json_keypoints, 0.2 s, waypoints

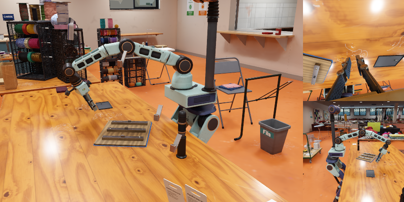R 563 -169 74, -44 -9 -89, 21 -98 -1, 20. Base. Camera 881 1400 620, -39 -86 -31, -91 42 -2
{"arm": {"points": [615.7, -158.9, 181.4, 558.6, -149.7, 74.4, 567.1, -188.9, 74.0]}, "base": [0.0, 0.0, 0.000]}

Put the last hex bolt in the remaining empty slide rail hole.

{"arm": {"points": [606.0, -175.1, 178.9, 542.3, -177.5, 75.2, 556.5, -214.9, 75.1]}, "base": [0.0, 0.1, 0.000]}
